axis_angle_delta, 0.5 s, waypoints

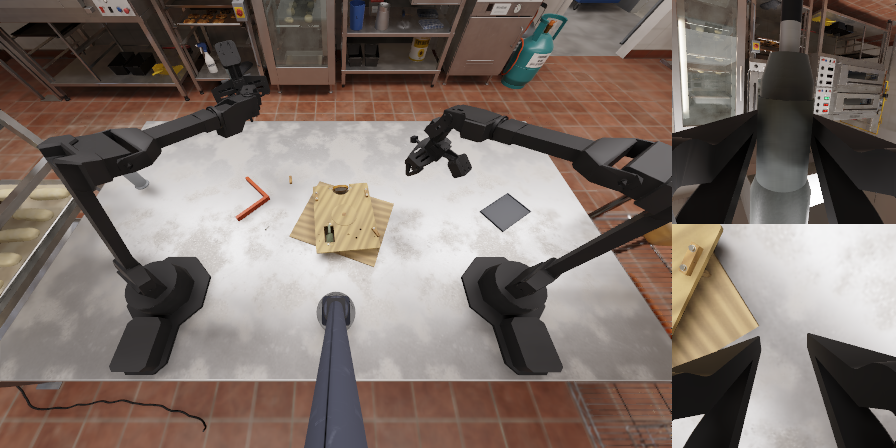R 392 -235 896, 11 15 -98, 67 -74 -4, 30. L 620 301 1040, 88 43 -19, -44 90 -2, 29. Head 0 60. Camera -93 0 1412, 50 0 -87, 0 -100 0

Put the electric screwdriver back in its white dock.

right position: 0.6 -0.5 0.6; rotation: -0.68 -0.39 -0.62 2.8
left position: -1.6 18.4 0.6; rotation: -0.01 0.03 1.00 23.7; gripper: 1.9
